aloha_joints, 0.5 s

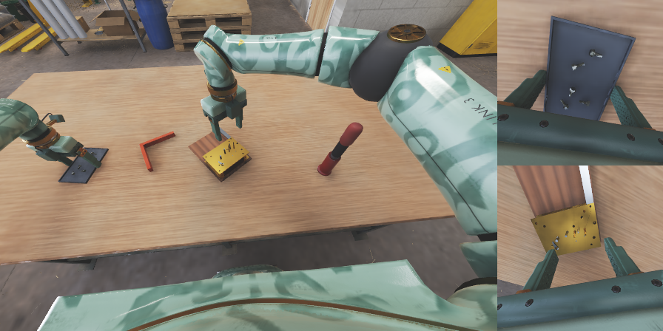R joints 106 3 -100 70 -113 100 -1, 544 21 138, -1 -1 -100, 61 -80 0, 70. L joints 73 54 -65 47 106 -96 10, 552 555 13, 0 0 -100, -15 -99 0, 96. Torso joints 247. Base. Camera 175 -6 508, 54 -5 -84, -9 -100 0
[1.281, 0.947, -1.138, 0.818, 1.855, -1.671, 0.180, 0.87, 1.843, 0.049, -1.740, 1.225, -1.980, 1.743, -0.026, 0.64, 0.247, 0.000, 0.000, 0.000]

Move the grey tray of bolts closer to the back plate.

[1.294, 0.965, -1.136, 0.853, 1.867, -1.702, 0.210, 0.78, 1.844, 0.055, -1.739, 1.234, -1.981, 1.742, -0.021, 0.64, 0.248, 0.000, 0.000, 0.000]
